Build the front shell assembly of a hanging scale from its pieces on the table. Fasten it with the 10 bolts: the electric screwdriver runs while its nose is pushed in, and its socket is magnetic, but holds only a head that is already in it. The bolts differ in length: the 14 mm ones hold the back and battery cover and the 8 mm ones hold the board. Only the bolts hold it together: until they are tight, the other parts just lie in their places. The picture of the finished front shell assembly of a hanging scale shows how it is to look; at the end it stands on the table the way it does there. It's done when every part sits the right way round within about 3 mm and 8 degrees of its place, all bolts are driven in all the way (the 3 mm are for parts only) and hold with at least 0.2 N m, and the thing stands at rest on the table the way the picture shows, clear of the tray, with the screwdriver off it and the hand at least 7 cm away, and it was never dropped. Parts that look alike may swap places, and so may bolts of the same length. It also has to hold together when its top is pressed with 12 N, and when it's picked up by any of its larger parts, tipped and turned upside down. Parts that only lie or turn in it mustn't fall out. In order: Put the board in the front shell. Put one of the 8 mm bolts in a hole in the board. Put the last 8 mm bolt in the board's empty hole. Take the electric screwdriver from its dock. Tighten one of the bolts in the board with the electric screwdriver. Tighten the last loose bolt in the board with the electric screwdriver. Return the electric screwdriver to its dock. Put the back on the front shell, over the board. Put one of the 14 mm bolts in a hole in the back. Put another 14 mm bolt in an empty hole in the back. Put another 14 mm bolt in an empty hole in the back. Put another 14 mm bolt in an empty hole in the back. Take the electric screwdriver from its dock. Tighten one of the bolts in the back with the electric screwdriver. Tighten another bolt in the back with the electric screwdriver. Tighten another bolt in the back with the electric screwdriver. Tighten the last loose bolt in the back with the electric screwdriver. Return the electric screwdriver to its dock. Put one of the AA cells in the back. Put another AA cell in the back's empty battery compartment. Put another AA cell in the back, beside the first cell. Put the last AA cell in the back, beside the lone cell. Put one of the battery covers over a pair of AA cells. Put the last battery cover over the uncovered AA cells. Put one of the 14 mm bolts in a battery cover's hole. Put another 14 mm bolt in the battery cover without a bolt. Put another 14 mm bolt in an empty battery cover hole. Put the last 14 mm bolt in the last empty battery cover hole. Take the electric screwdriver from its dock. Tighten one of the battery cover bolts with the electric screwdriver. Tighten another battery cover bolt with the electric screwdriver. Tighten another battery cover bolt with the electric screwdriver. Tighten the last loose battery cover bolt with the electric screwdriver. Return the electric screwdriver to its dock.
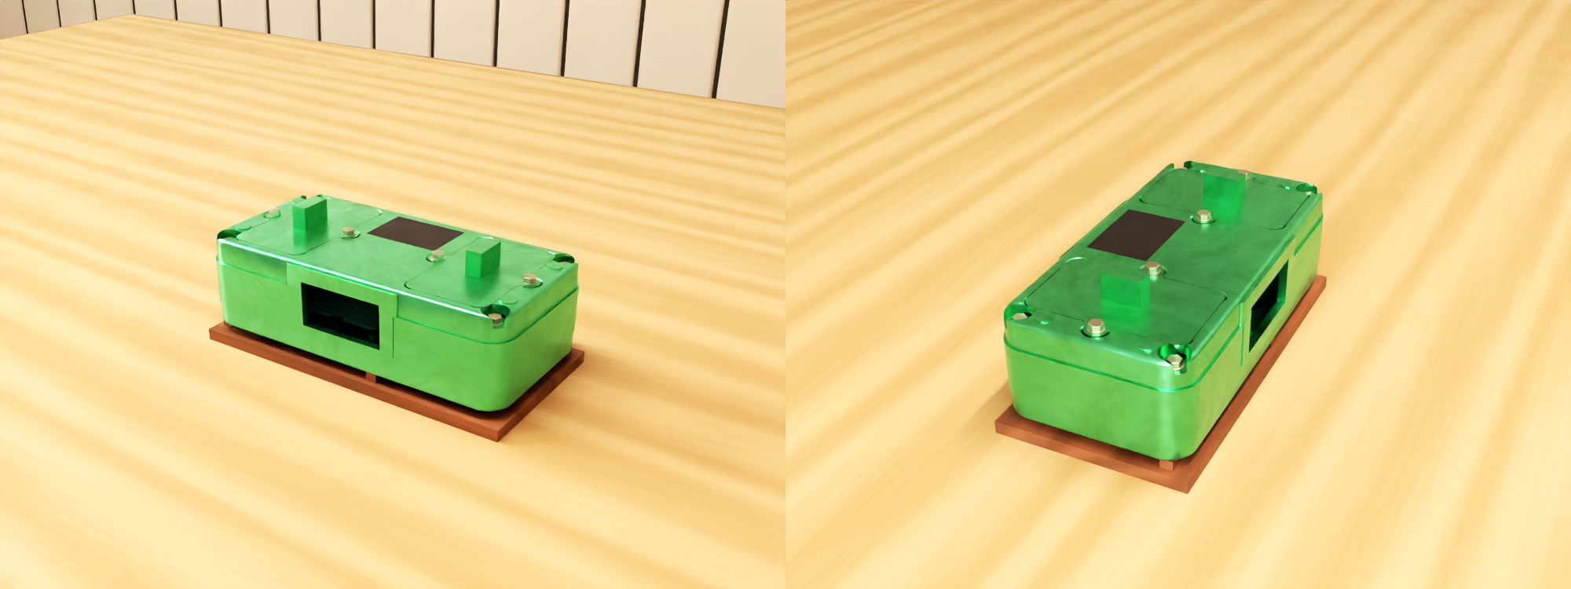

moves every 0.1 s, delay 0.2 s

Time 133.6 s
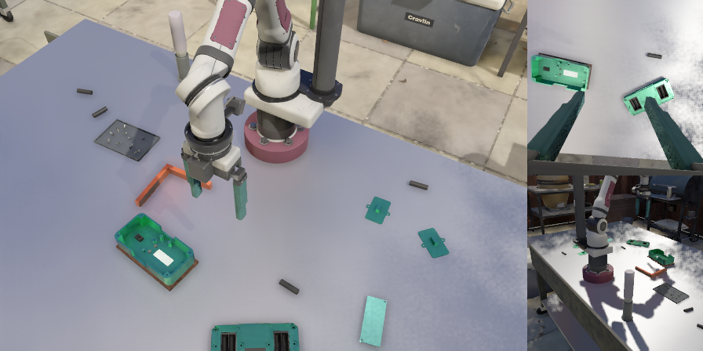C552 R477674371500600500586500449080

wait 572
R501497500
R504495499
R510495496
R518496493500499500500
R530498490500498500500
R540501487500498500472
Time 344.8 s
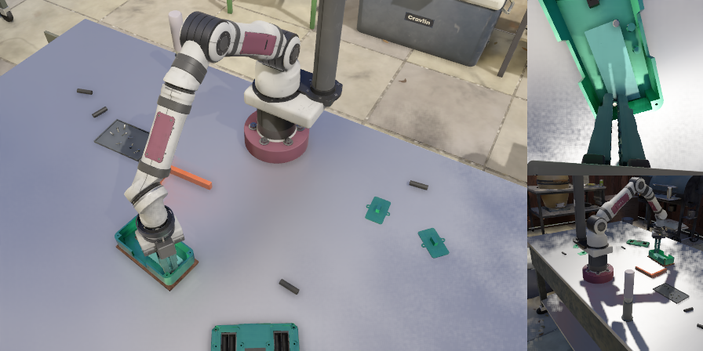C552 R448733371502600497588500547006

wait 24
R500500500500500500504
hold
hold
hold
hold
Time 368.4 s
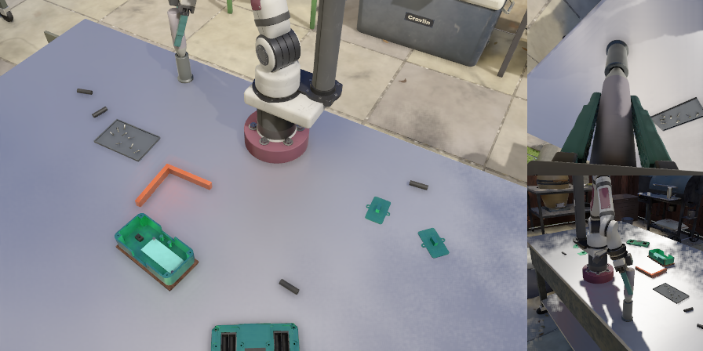C552 R433703536468594490529500404038

R499455497
R498452490500498500500
R496460478501495499500
R495476463501491498500
R494489451501487498500
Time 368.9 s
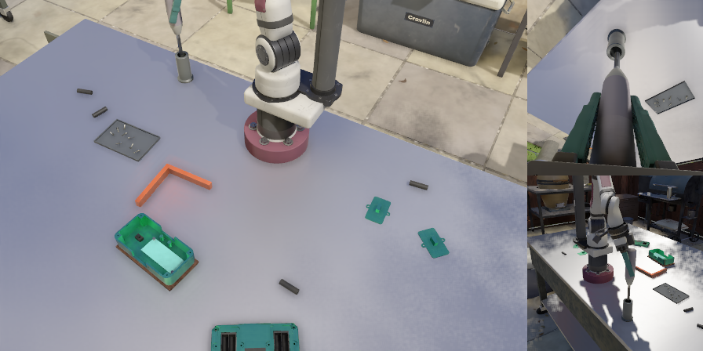C552 R433682533468594490530501405037

R495496446501485498500
R496499445501484498500
R496500444501484498500
R497500444500484498500
R500500443500484499500
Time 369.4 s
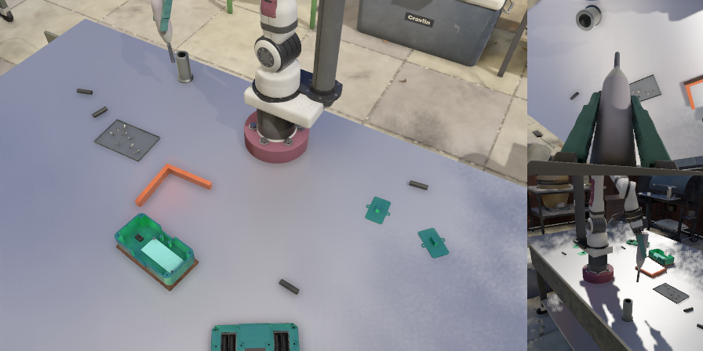C552 R430678506475596488553503415037

R501501444499484499500
R502501445499484498500
R502501445499484498500
R502501445499484499500
R503500445499484499500
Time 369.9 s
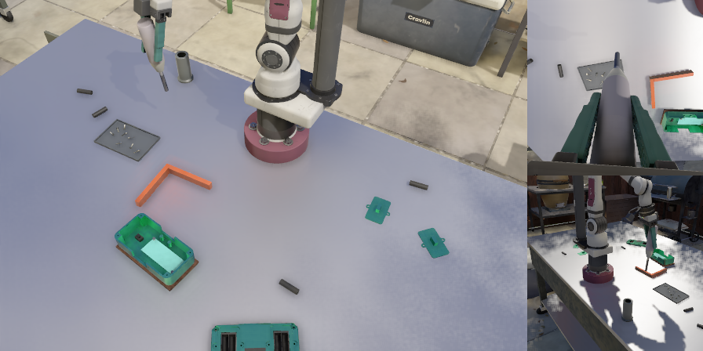C552 R430679476483597484575502434037

R504500446498484499500
R505501445498484499500
R506501445498484499500
R506501445497484499500
R507501445497484499500
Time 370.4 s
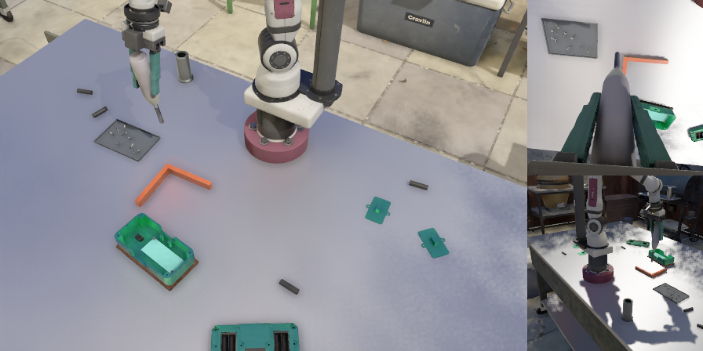C552 R432680447490598480591501458037

R507501445497484499500
R507501445497484499500
R508501445496484500500
R509500445496484500500
R510501446496484500500
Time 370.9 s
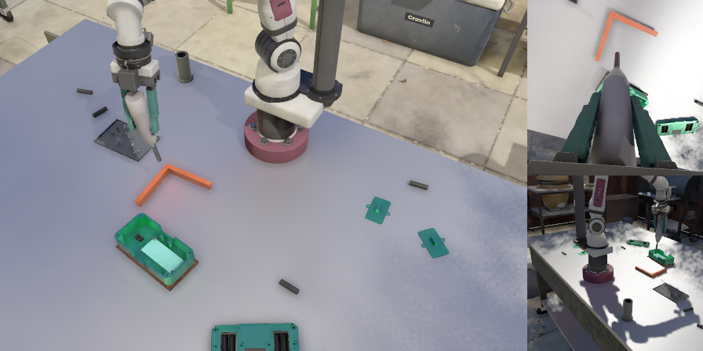C552 R436681417499597476599498487037

R511502446496484500500
R513504446496484500500
R514506448496484500500
R515508450495485500500
R515511454495487500500
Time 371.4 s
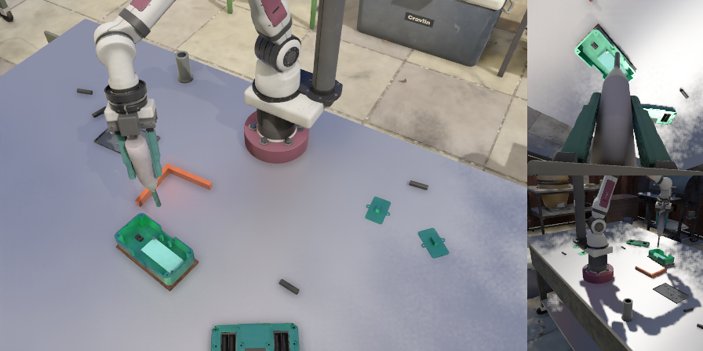C552 R442683388507596472599498517037

R514516462496489500500
R511519473497492500500
R507520484498496500500
R502519493
R500516497499499501500
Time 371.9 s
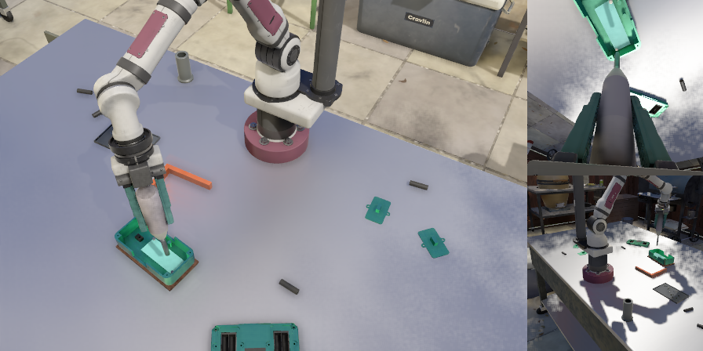C552 R449691368513594469593499536037

R500512499
R500507500500500500500
hold
hold
hold
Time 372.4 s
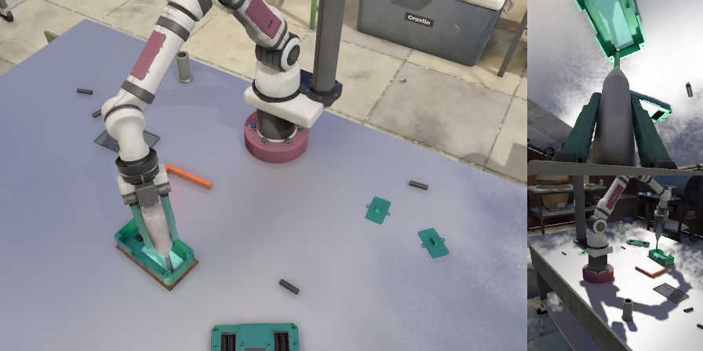C552 R449699367513594468593500537037

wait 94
R500500501
R500503501
R500504501
R500504502
R499503501
hold
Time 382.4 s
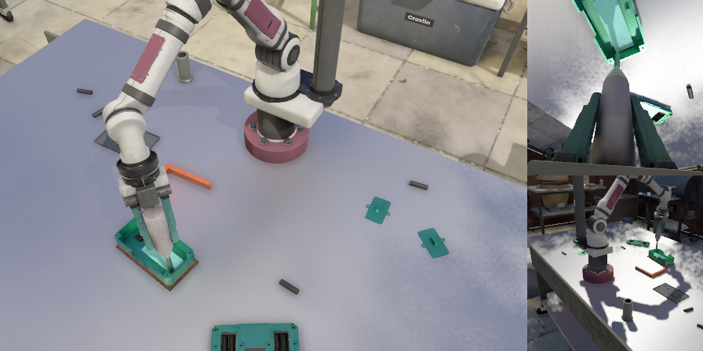C552 R449700368513594468593500537037

hold
R500498501
hold
hold
hold
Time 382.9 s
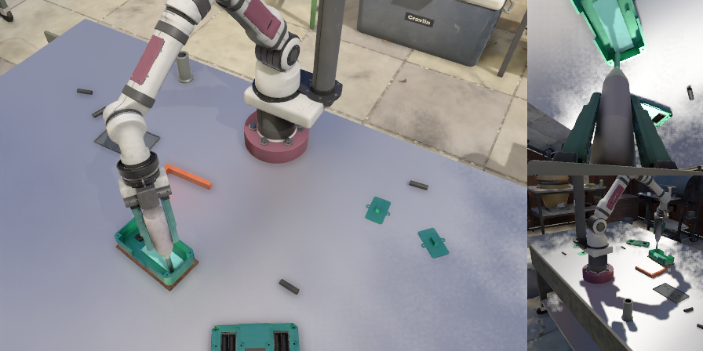C552 R449701368513594468593500537037

hold
hold
R500499500
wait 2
R500499500
R500500500
R500501500
R500502500
hold
R500501500
R500501500
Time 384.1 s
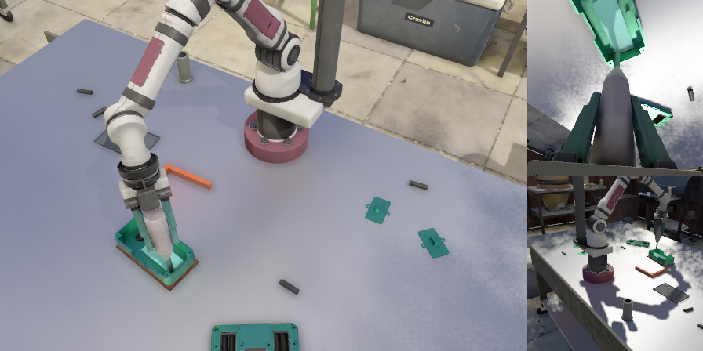C552 R449702368513594469593500537037

R500501500
R500502500
R500503500
R500503500
R500503500
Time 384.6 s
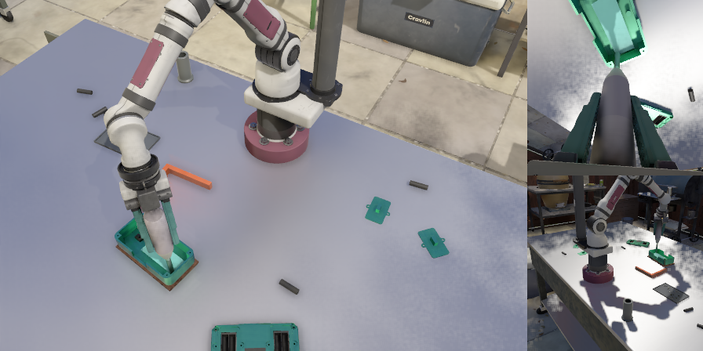C552 R449703368513594469593500537037

R500503500
R500503500
R500503500
R500503500
hold
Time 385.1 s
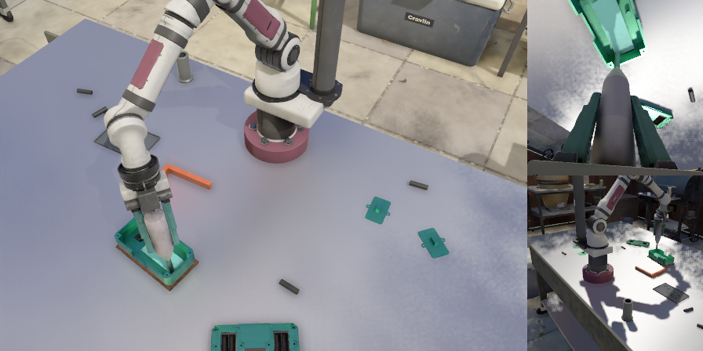C552 R449703368513594469593500537037

R500503500
hold
R500504500
hold
hold
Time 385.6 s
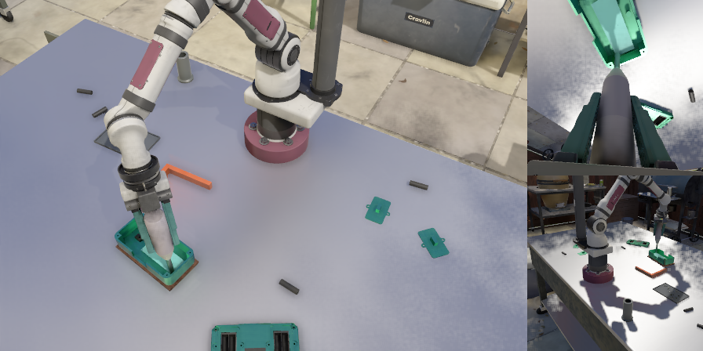C552 R449703368513594469593500537037

hold
hold
R500504500
hold
hold
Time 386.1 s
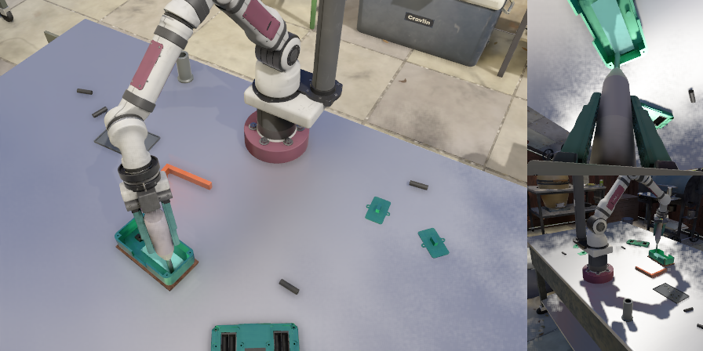C552 R449704368513594469593500537037

hold
hold
hold
hold
hold
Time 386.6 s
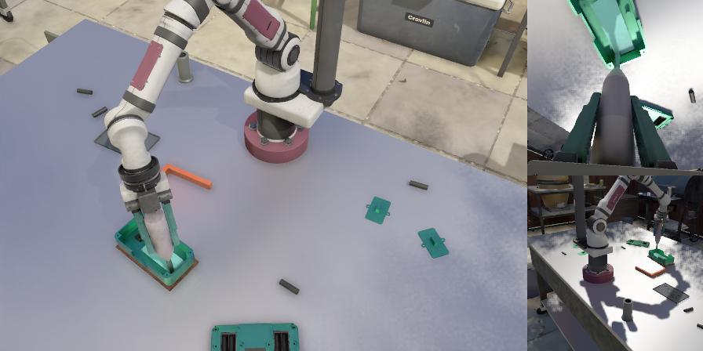C552 R449704368513594469593500537037

hold
hold
hold
R500504500
hold
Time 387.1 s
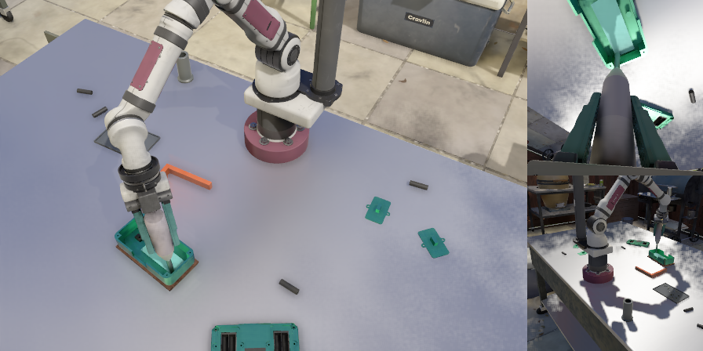C552 R449704368513594469593500537037

hold
hold
hold
hold
hold
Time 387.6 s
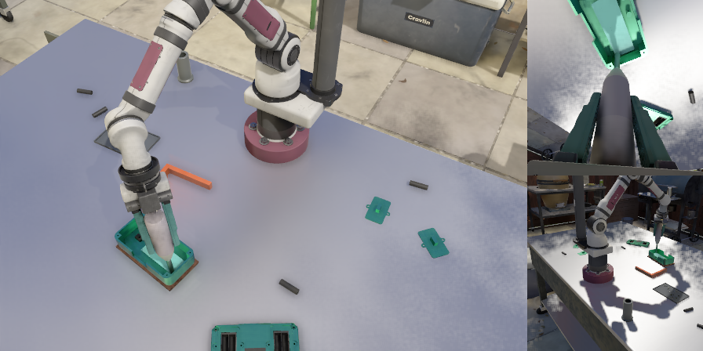C552 R449704368513594469593500537037

hold
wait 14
R500501500
R500499500
R500499500
R500499500
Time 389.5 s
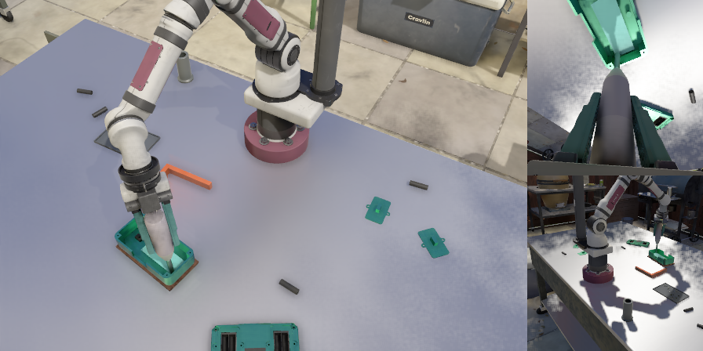C552 R449704368513594469593500537037

R499500501
R498500502499500499500
R496500503499500499500
R495500503499500498500
R493501505498500497500
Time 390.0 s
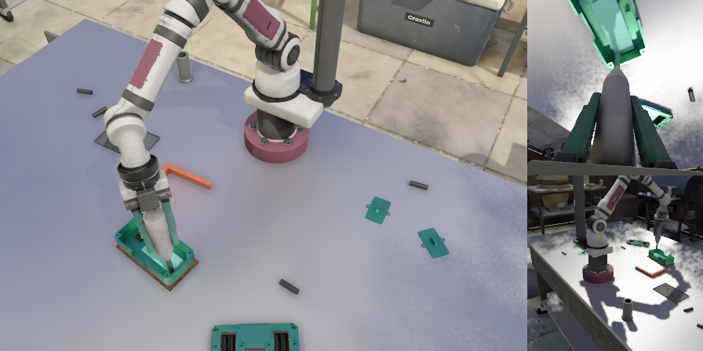C552 R449703368514593467593499537037

R492501506497500496500
R491501506497500496500
R490501506497500496500
R490502506497501495500
R490503507497501495500
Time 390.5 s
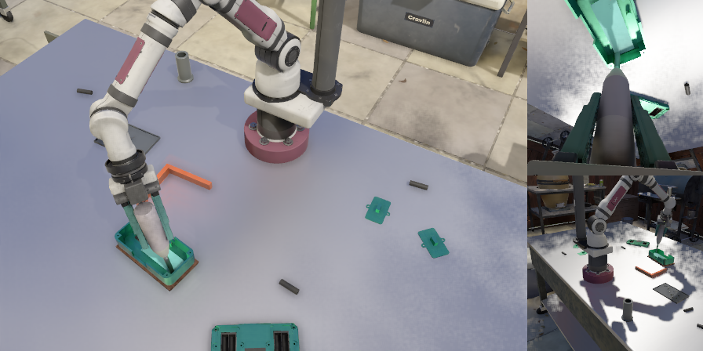C552 R445703371525588460592491538037

R490503507496500495500
R490503507497500495500
R492504506497500496500
R493504505497500496500
R494503504498500497500
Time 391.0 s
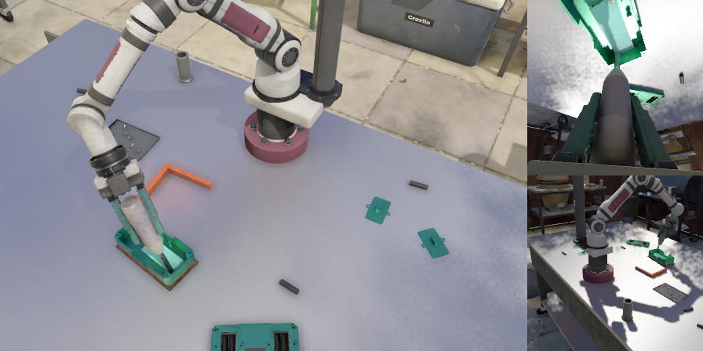C552 R441704374537579452590481539037

R496503503498501498500
R498502502499500499500
R498501501500500499500
hold
hold
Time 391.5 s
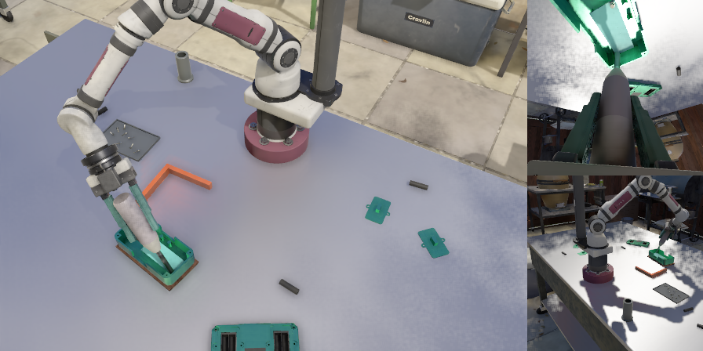C552 R438705375543573447589477540037

hold
R500500500
R500499500
hold
R499497501500500500500
